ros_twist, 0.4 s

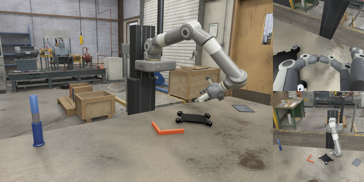R 496 36 87, -77 -23 -60, -33 94 7, 2, tips 0 -14 157, 30 106 171, 0 11 160, -30 106 170. Base. Camera 1328 -952 426, -83 52 -22, 53 85 0

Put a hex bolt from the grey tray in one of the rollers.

twist: {linear: {x: -0.022, y: -0.124, z: -0.020}, angular: {x: -0.16, y: 0.29, z: 0.92}}
gripper: {position: 0.000}
thumb: {thumb_x: 0.000, thumb_y: 0.000, thumb_z: 0.000}
index: {index_x: 0.000, index_y: 0.000, index_z: 0.000}
middle: {middle_x: 0.000, middle_y: 0.000, middle_z: 0.000}
ring: {ring_x: 0.000, ring_y: 0.000, ring_z: 0.000}
cmd_vel: {linear: {x: 0.000, y: 0.000}, angular: {z: 0.000}}
